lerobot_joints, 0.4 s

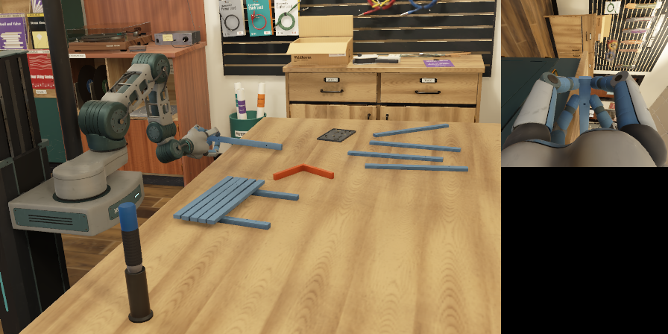R joints -91 12 57 127 22 -88 68, 190 666 783, 21 97 -11, 71 -7 70, 29, tips 0 -23 157, 25 0 157, 0 25 157, -24 0 157. Torso joints 473. Base. Camera 1007 -1332 1400, -30 90 -32, 95 30 -5
{"j1.pos": -91.0, "j2.pos": 12.3, "j3.pos": 57.4, "j4.pos": 126.5, "j5.pos": 22.3, "j6.pos": -87.6, "j7.pos": 67.8, "grip.pos": 18, "thumb_x.pos": 0.0, "thumb_y.pos": -22.9, "thumb_z.pos": 157.3, "index_x.pos": 25.4, "index_y.pos": 0.0, "index_z.pos": 156.6, "middle_x.pos": 0.0, "middle_y.pos": 24.7, "middle_z.pos": 157.4, "ring_x.pos": -23.6, "ring_y.pos": 0.0, "ring_z.pos": 157.1, "t1.pos": 472.6, "forward.pos": 0.0, "left.pos": 0.0, "turn_left.pos": 0.0}

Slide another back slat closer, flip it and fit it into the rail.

{"j1.pos": -103.5, "j2.pos": 33.2, "j3.pos": 82.1, "j4.pos": 100.0, "j5.pos": 15.8, "j6.pos": -114.6, "j7.pos": 62.0, "grip.pos": 9, "thumb_x.pos": 0.0, "thumb_y.pos": -12.1, "thumb_z.pos": 152.3, "index_x.pos": 10.4, "index_y.pos": 1.0, "index_z.pos": 149.6, "middle_x.pos": 0.0, "middle_y.pos": 7.5, "middle_z.pos": 149.8, "ring_x.pos": -7.5, "ring_y.pos": 0.0, "ring_z.pos": 149.5, "t1.pos": 457.5, "forward.pos": 0.0, "left.pos": 0.1, "turn_left.pos": 0.0}
